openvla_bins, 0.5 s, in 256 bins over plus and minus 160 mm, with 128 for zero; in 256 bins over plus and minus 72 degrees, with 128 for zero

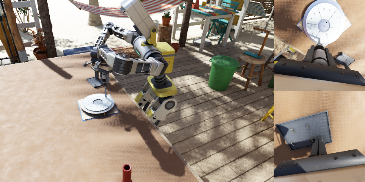R -323 -107 1685, -4 83 55, -58 -47 66, 2. L -207 -70 1344, -4 83 55, -81 -35 47, 33. Base. Camera 873, 4 -83 -55

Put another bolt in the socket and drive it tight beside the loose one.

130 125 114 119 122 121 0 123 111 126 128 128 128 54 128 128 128
